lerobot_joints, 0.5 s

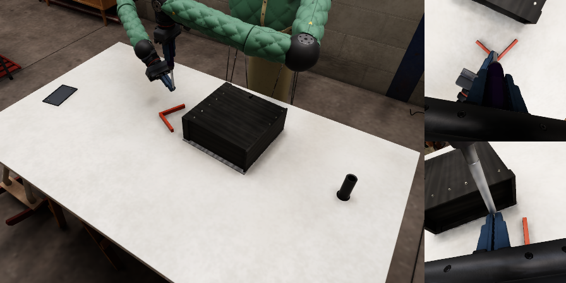R joints 42 60 -65 119 -85 32 -39, 656 -133 924, 23 83 -50, 96 -27 0, 1. L joints 81 18 -80 107 83 -99 1, 659 -122 1086, 0 0 -100, 100 6 0, 27. Torso joints 753. Base. Camera 1524 628 1758, -59 -38 -71, -54 84 0
{"right_j1.pos": 42.4, "right_j2.pos": 59.5, "right_j3.pos": -64.9, "right_j4.pos": 118.7, "right_j5.pos": -84.9, "right_j6.pos": 31.6, "right_j7.pos": -39.3, "right_grip.pos": 1, "left_j1.pos": 81.0, "left_j2.pos": 17.9, "left_j3.pos": -80.3, "left_j4.pos": 106.8, "left_j5.pos": 83.2, "left_j6.pos": -99.1, "left_j7.pos": 1.1, "left_grip.pos": 25, "t1.pos": 752.7, "forward.pos": 0.0, "left.pos": 0.0, "turn_left.pos": 0.0}

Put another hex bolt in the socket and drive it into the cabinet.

{"right_j1.pos": 42.2, "right_j2.pos": 59.6, "right_j3.pos": -64.8, "right_j4.pos": 118.7, "right_j5.pos": -84.5, "right_j6.pos": 31.6, "right_j7.pos": -39.7, "right_grip.pos": 15, "left_j1.pos": 81.1, "left_j2.pos": 17.9, "left_j3.pos": -80.2, "left_j4.pos": 106.9, "left_j5.pos": 83.3, "left_j6.pos": -99.1, "left_j7.pos": 1.2, "left_grip.pos": 16, "t1.pos": 752.9, "forward.pos": 0.0, "left.pos": 0.0, "turn_left.pos": 0.0}
